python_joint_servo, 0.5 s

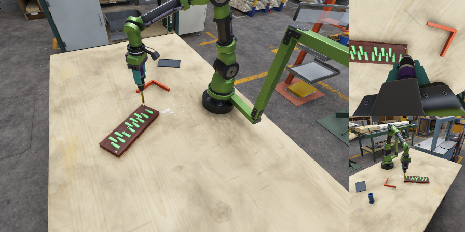R joints 0 13 -20 104 -17 75 -2, 366 -115 944, 0 -1 -100, -65 -76 0, 38. Camera 520 583 1430, -29 -63 -72, -91 41 1
arm.servo_j([0.000, 0.221, -0.346, 1.817, -0.291, 1.309, -0.033])
arm.gripper.move(0.038)

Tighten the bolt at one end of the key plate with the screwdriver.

arm.servo_j([0.007, 0.230, -0.331, 1.819, -0.285, 1.293, -0.110])
arm.gripper.move(0.029)
